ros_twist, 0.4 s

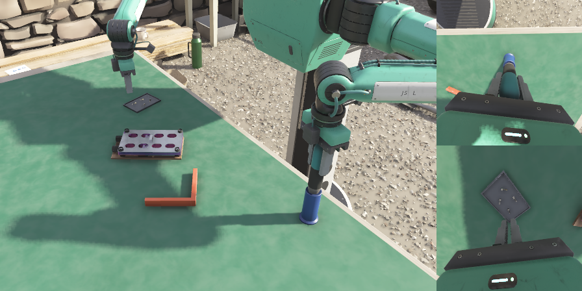R 495 -343 829, 0 0 -100, 27 96 0, 8. L 369 422 935, -1 0 -100, 19 98 0, 34. Base. Camera 975 886 1527, -46 -66 -59, -82 57 0

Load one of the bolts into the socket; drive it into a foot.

right_twist: {linear: {x: 0.017, y: 0.012, z: -0.078}, angular: {x: -0.01, y: 0.00, z: 0.47}}
right_gripper: {position: 0.009}
left_twist: {linear: {x: 0.000, y: 0.000, z: 0.000}, angular: {x: 0.00, y: 0.00, z: 0.00}}
left_gripper: {position: 0.024}
cmd_vel: {linear: {x: 0.000, y: 0.000}, angular: {z: 0.000}}
